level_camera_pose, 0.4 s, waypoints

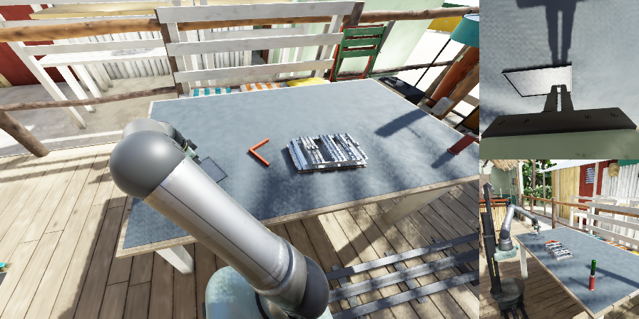R -182 580 516, 33 91 25, -61 0 79, 6. Base. Camera 630, 0 74 67, 100 0 0
R455645379533591525439500579006 B500500500

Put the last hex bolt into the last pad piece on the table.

R437644381502600501463500593003
